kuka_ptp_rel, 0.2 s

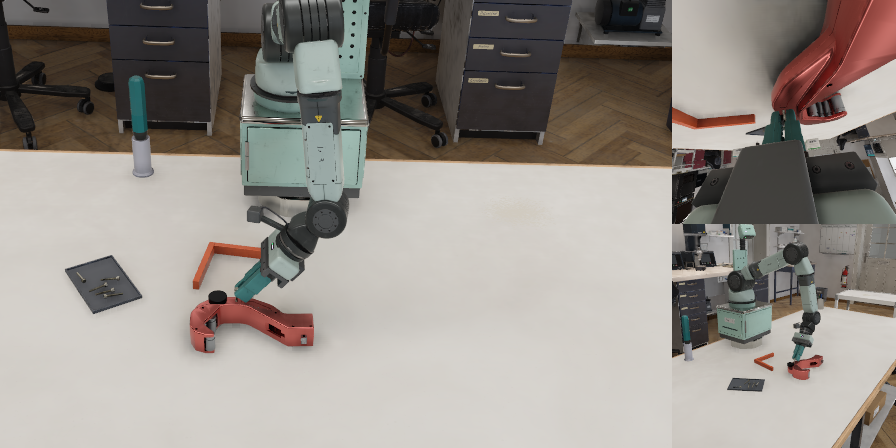R joints -5 58 6 113 -76 46 -12, 419 -105 56, 2 -64 -77, 100 4 0, 8. Camera 1730 -39 1091, -83 6 -56, 4 100 5

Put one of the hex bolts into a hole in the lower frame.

PTP_REL {A1 -0.19, A2 0.71, A3 -0.10, A4 -0.44, A5 -0.17, A6 -0.10, A7 0.37}
GRIP(5.5)
